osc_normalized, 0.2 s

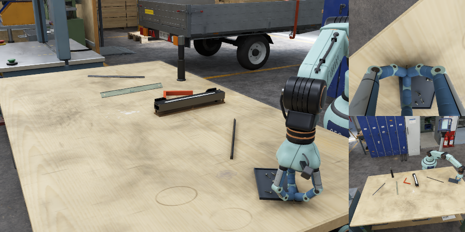R 587 318 8, 0 0 -100, 45 -89 0, 1, tips 0 -9 132, 7 4 132, -7 4 133. Base. Camera 1174 863 489, -43 -84 -34, -89 46 -1

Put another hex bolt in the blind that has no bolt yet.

[-0.001, -0.001, 0.008, 0.000, 0.000, 0.000, 0.99, 0.000, 0.007, -0.003, 0.000, 0.000, 0.000, 0.005, -0.006, 0.000, 0.000, 0.000, 0.000]
